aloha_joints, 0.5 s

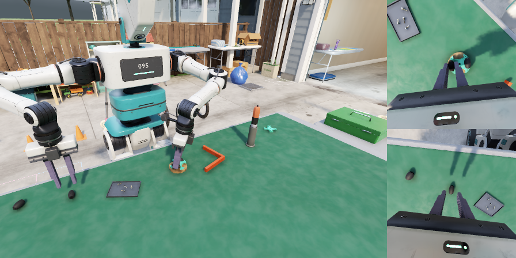R joints 80 87 -88 118 -95 82 -141, 357 -413 73, 2 0 -100, 14 99 0, 36. L joints 83 10 -94 76 -85 80 -72, 460 -23 43, -13 -13 -98, -69 73 0, 20. Torso joints 310. Base. Camera 1038 -371 583, -70 53 -48, 59 81 2
[1.452, 0.170, -1.647, 1.321, -1.487, 1.388, -1.254, 0.16, 1.400, 1.515, -1.539, 2.053, -1.656, 1.433, -2.457, 0.28, 0.310, 0.000, 0.000, 0.000]

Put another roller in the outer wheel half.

[1.453, 0.165, -1.664, 1.333, -1.516, 1.377, -1.232, 0.11, 1.400, 1.516, -1.539, 2.053, -1.656, 1.433, -2.458, 0.28, 0.310, 0.000, 0.000, 0.000]
